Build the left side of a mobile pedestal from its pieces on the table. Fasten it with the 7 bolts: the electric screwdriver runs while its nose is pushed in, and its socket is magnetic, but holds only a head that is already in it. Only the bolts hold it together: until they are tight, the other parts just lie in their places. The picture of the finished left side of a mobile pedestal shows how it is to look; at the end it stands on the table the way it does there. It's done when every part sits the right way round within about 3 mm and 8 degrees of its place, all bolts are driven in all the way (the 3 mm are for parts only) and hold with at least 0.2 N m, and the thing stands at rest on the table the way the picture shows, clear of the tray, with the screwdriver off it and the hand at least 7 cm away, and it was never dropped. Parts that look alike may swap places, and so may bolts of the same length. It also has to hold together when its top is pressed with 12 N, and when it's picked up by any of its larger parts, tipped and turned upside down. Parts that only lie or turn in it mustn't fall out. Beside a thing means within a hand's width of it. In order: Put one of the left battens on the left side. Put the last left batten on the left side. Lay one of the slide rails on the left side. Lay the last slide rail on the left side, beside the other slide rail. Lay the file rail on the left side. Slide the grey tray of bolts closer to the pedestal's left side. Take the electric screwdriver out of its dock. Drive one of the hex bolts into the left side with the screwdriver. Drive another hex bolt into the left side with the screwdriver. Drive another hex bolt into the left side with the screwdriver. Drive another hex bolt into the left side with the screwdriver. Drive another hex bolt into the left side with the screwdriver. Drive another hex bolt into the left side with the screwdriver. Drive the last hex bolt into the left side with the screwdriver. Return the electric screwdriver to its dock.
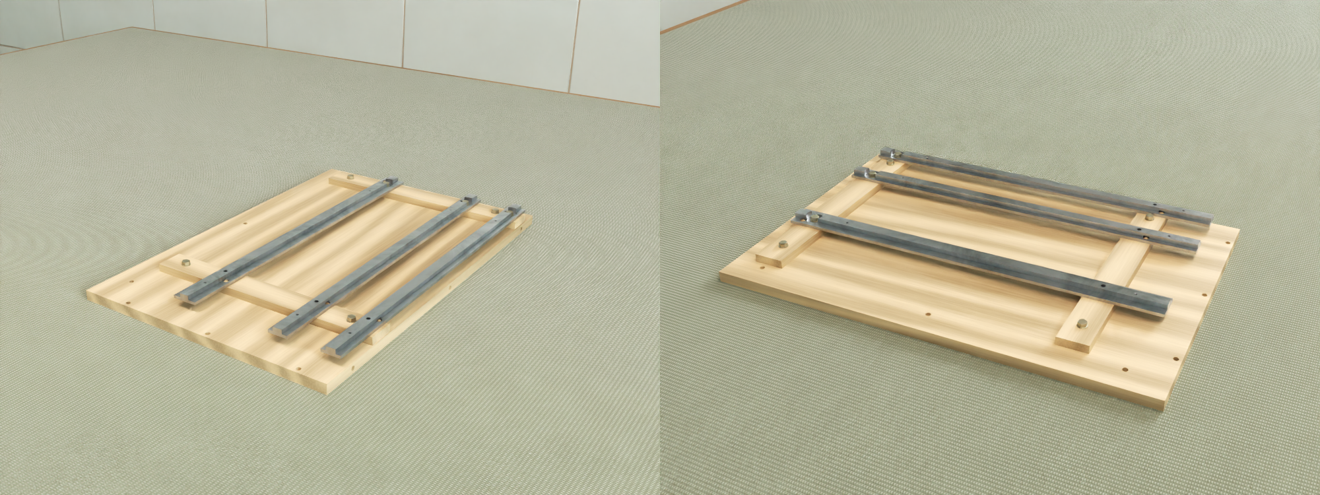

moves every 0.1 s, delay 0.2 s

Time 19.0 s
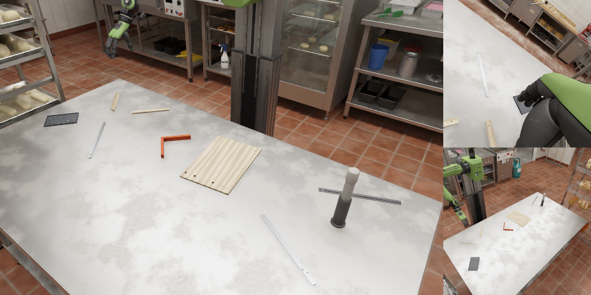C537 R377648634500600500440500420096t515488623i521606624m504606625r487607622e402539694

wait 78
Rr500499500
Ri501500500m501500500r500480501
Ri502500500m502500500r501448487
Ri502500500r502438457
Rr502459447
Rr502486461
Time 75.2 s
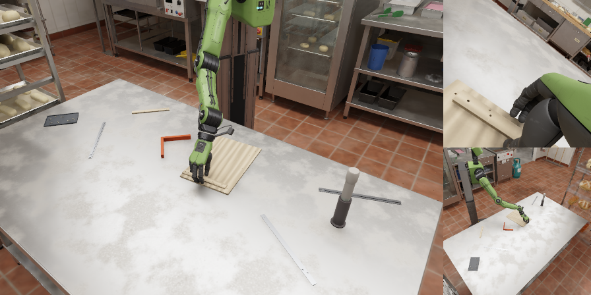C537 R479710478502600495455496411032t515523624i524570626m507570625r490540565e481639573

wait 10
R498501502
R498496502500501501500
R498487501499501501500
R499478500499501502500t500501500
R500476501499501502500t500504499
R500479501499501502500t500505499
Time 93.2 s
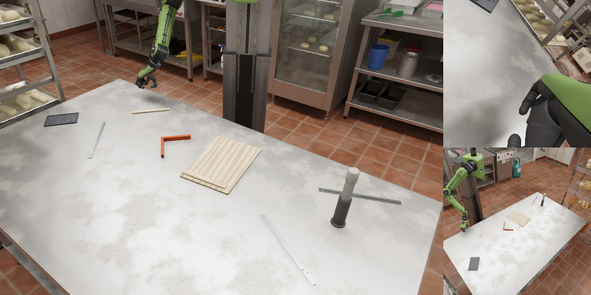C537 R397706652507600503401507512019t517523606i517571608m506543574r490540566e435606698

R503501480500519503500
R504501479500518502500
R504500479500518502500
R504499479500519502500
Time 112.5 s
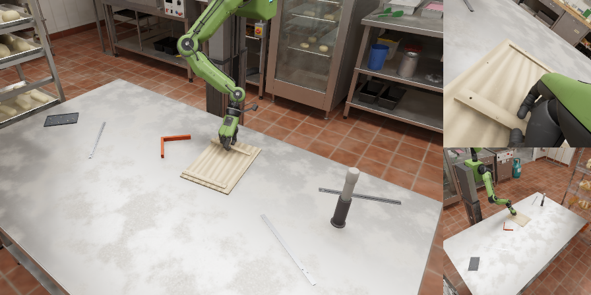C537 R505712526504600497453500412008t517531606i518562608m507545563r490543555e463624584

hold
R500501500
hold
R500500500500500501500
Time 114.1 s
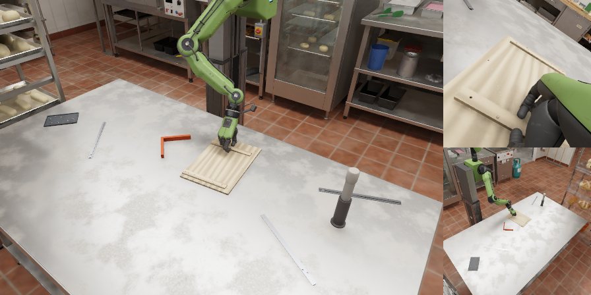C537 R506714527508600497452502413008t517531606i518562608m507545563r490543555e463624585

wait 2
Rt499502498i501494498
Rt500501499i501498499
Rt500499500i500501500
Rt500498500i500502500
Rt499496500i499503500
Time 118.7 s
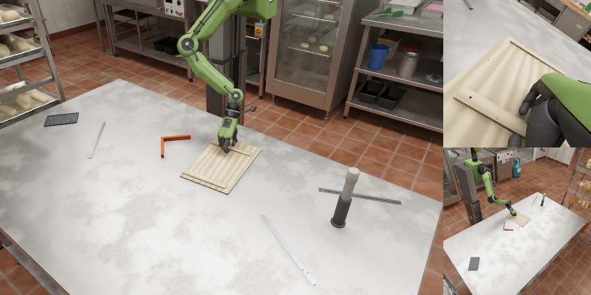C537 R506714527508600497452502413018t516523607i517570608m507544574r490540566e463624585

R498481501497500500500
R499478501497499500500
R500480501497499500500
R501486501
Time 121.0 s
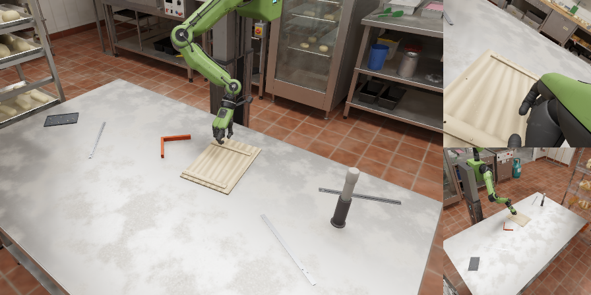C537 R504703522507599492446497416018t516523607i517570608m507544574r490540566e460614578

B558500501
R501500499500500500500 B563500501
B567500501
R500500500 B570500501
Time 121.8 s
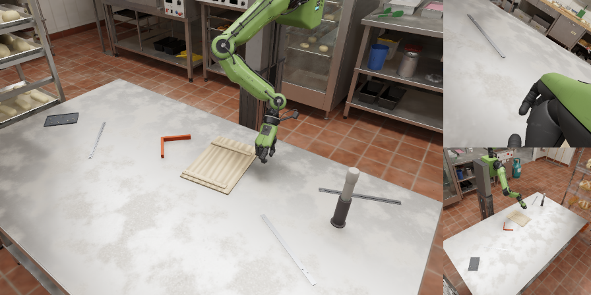C537 R547703490508599492446497416018t516523607i517570608m507544574r490540566e503614545

B568500501
B564500501
B560500501
B554500500
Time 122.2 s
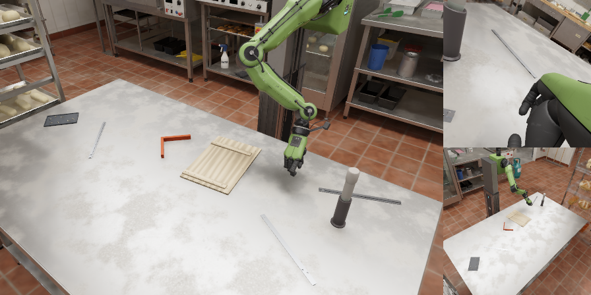C537 R570703472508599492446497416018t516523607i517570608m507544574r490540566e526614528

B547500500
B539500500
B531500500
B523500500
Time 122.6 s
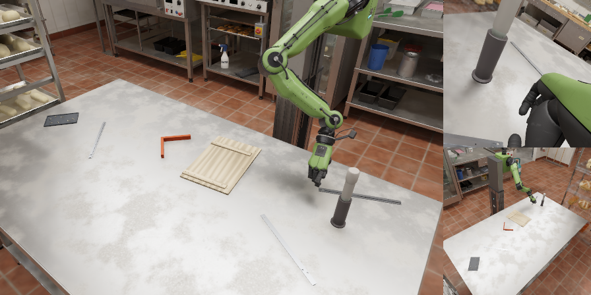C537 R587703460507599492446497416018t516523607i517570608m507544574r490540566e543614515

B514500500
B505500498
R495499502 B500500488
R485499505499503500500 B499500471
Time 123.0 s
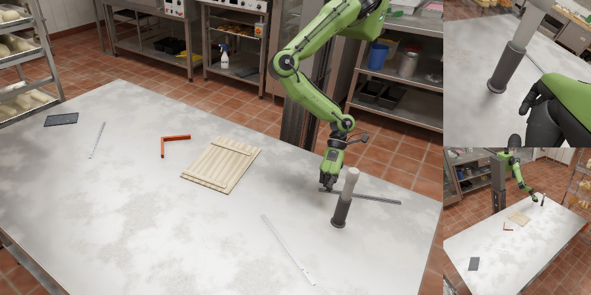C537 R592703456507599492446497416018t516523607i517570608m507544574r490540566e548614511

R473500508499506500500 B500500452
R467501511499507500500 B500500440
R470500512500506500500 B500500433
R480500510500504500500 B500500434
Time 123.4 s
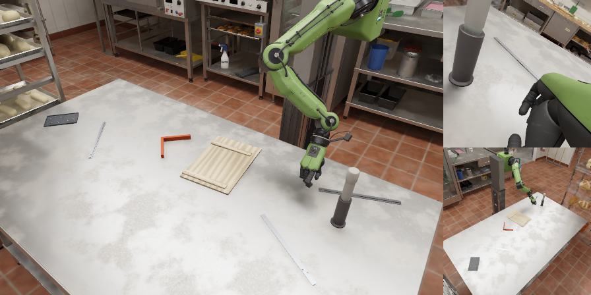C537 R567703465506599490432496427018t516523607i517570608m507544574r490540566e536608520

B500500440
R503500499500500500500 B500500453
R514499491500497500500 B500500469
R524499483500494500500
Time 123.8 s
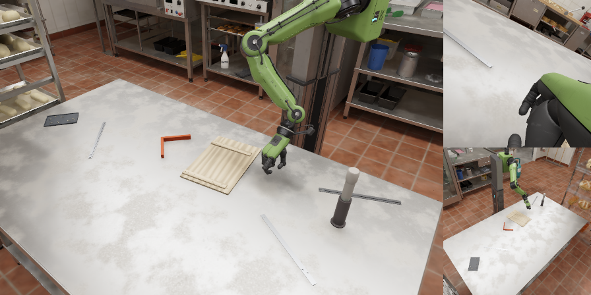C537 R541703480504599489418497443018t516523607i517570608m507544574r490540566e523604536

R528499480501493500500
R526500483501494500500
R517499489
R507499495500498500500
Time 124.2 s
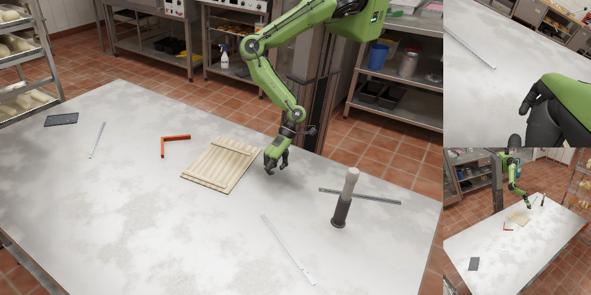C537 R549703474505599490422497438018t516523607i517570608m507544574r490540566e526612539

hold
R500500500
hold
hold
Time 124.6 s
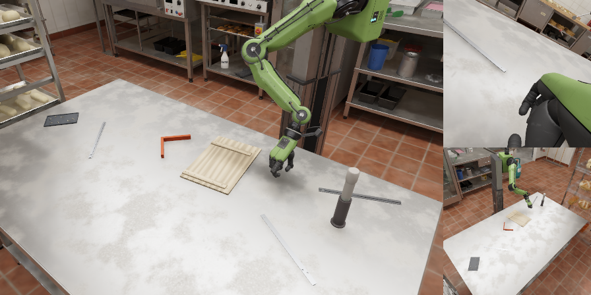C537 R551703473505599490423497436018t516523607i517570608m507544574r490540566e527614539

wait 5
Rt501503500i501497500
R499500496500500501500t501505500i501495500
R497500490499501502500i501495500
R494501483498502503500i500495500
R492500478498503504500t500502500i500495500
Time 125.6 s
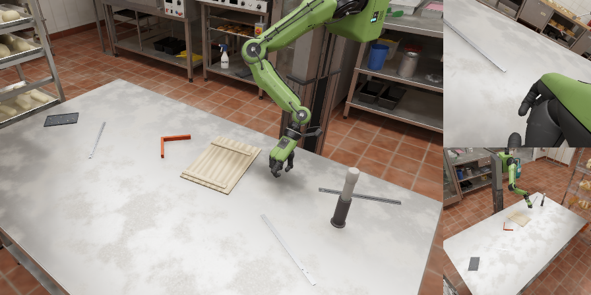C537 R551703472504599490423496436013t517527607i518567608m507544574r490540566e527615538

R489499469498504505500
R486497461498506506500t500503500
R484496456498507507500t500503500
R483493455499507507500t500501499
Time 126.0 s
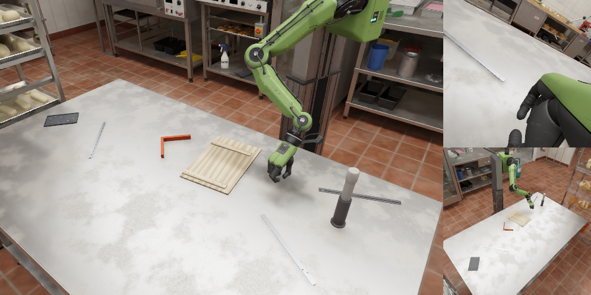C537 R547703461497599487420490440008t517529607i518561608m507544574r490540566e533621534

R481490455499507506500t501501498i501497498m500500499r500500499
R480488455499508505500t501503498i501495498m500500497r500500497
R480485455500508504500t501504498i501495497
R482481455501508503500t499500501i499502501m500500501r500500501
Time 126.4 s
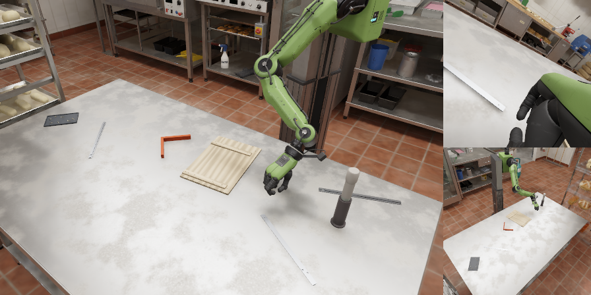C537 R539701442487598487416482449004t518532605i518560607m507544574r490540566e542627522

R491475456502507502500t499499502
R502470459504506500500
R510468465504504499500
R514469472504503498500
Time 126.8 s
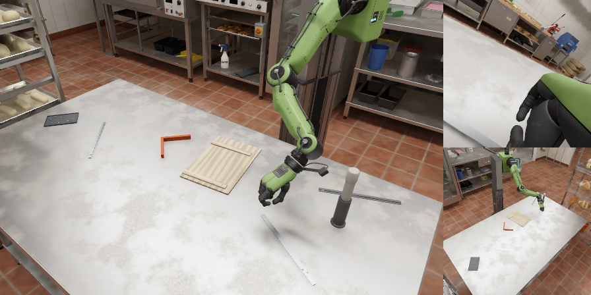C537 R534693424483598491411481458003t517533606i518560607m507544574r490540566e554626507

R512475480503502498500
R509481487502501498500
R505490494
R502496498
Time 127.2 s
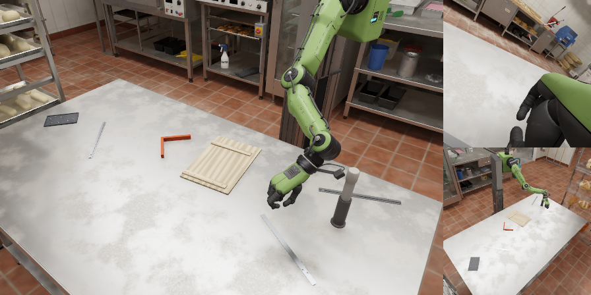C537 R539682413487599498409487461004t517533607i518560608m507544574r490540566e561623497

R500499500500500500500
hold
hold
hold
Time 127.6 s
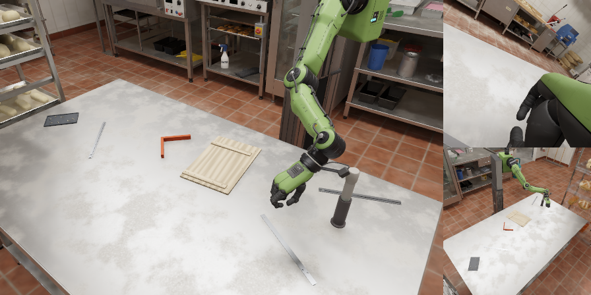C537 R540680412487599498409488461004t517533607i518560608m507544574r490540566e562622496

hold
R501501500
R501506500e500506500
R501513500e500514500
R500521500e500521500
R500526500e500526500
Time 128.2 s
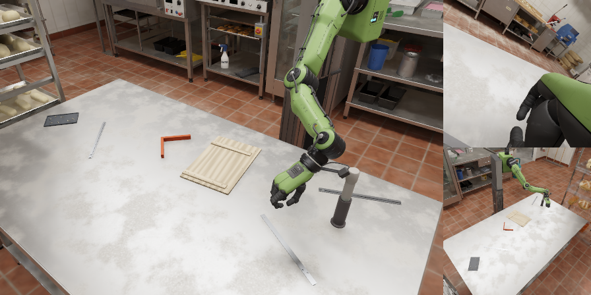C537 R540682412487599498409488461004t517533607i518560608m507544574r490540566e562625496

R500530500e500530500
R500531500e500533499
R500530500e499534499
R501526499e499533499
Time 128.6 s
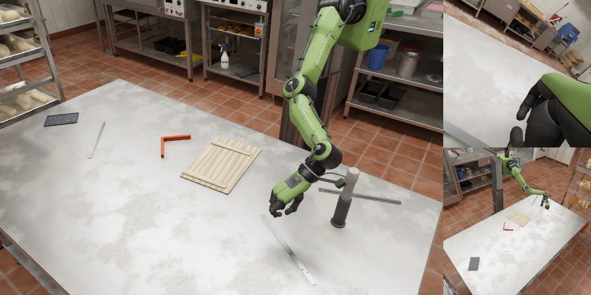C537 R540693412488599498409488460004t517533607i518560608m507544574r490540566e562636497

R501520499e498529499
R501512499e498521499
hold
hold
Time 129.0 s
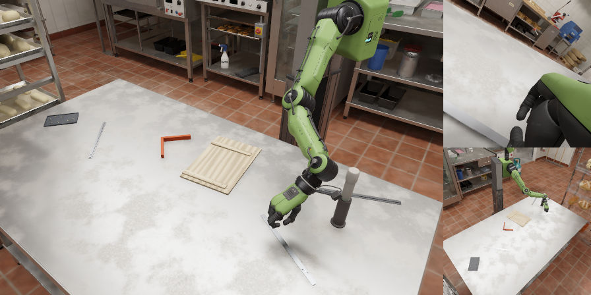C537 R540703412488599498409488460004t517533607i518560608m507544574r490540566e562645497

hold
hold
hold
hold
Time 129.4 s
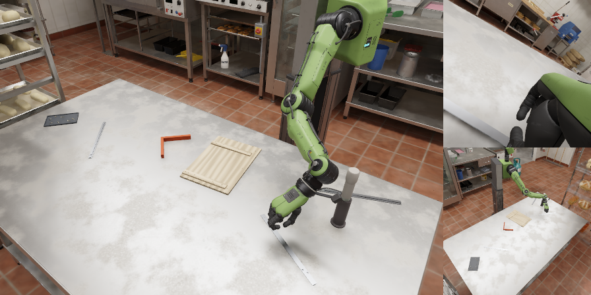C537 R540704412487599498409488461004t517533607i518560608m507544574r490540566e562646496

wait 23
R499500500
R496500499
R492501497
R487502496
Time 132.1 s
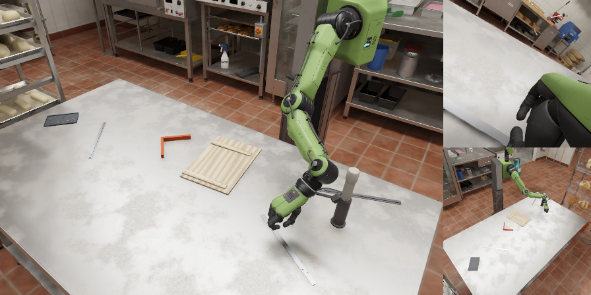C537 R540704412487599498409488461004t517533607i518560608m507544574r490540566e562646496

R485504496
R493510498501500498500
R504514500501500497500
R512515502501499497500
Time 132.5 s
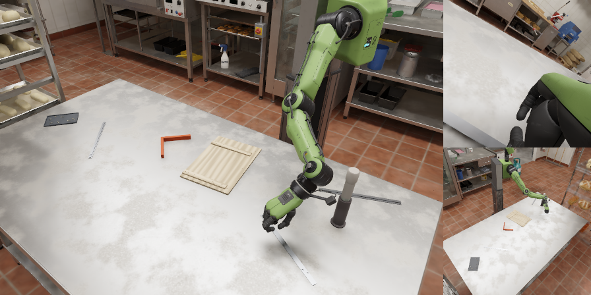C537 R535706410488599498409488461004t517533607i518560608m507544574r490540566e563644494

R513512504
R510510505500499499500
R506509504499499499500
R504509503
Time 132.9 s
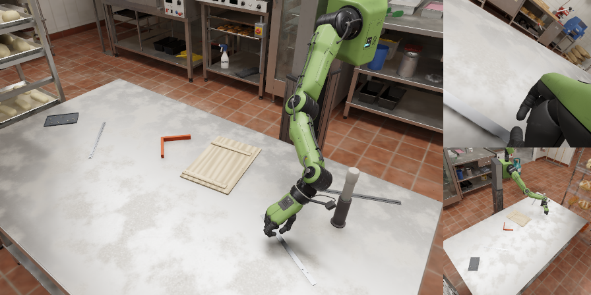C537 R539711411491600500409492460004t517533607i518560608m507544574r490540566e565647495

R503508502
hold
R501502500500500500500
hold
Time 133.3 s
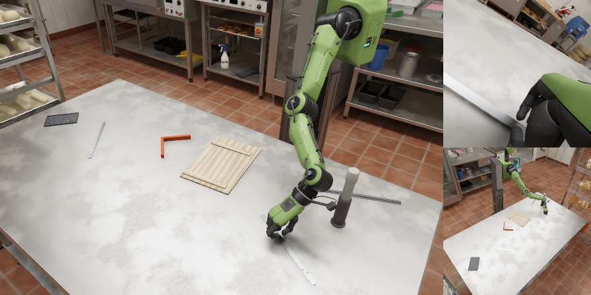C537 R541715413492600499409493459004t517533607i518560608m507544574r490540566e566648496

hold
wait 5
R500500501499500500500
R500501501
R499501500
